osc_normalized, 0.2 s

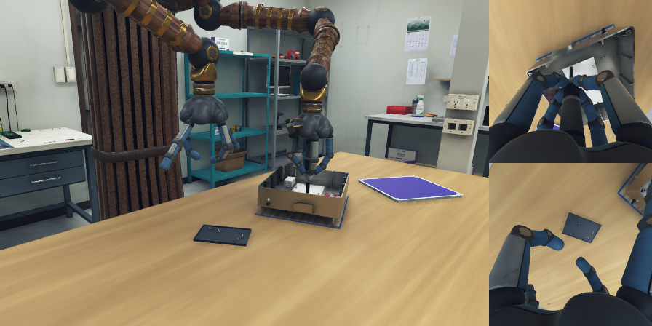R 521 -142 973, 0 0 -100, 99 17 0, 40, tips 0 -30 163, 146 0 157, 0 30 163, -146 0 157. L 660 166 920, 1 1 -100, -71 -71 -1, 22, tips 0 20 177, 18 -1 176, 0 -22 177, -25 2 178. Base. Camera 1220 -706 1198, -67 70 -25, 72 70 1

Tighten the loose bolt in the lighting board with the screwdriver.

[-0.002, 0.000, 0.001, 0.000, 0.000, 0.000, 0.60, 0.000, 0.000, 0.000, 0.000, 0.000, 0.000, 0.000, 0.000, 0.000, 0.000, 0.000, 0.000, 0.002, 0.002, -0.039, 0.000, 0.000, 0.000, 0.93, 0.000, 0.000, 0.000, 0.000, 0.000, 0.000, 0.000, 0.000, 0.000, 0.000, 0.000, 0.000, 0.000, 0.000, 0.000]
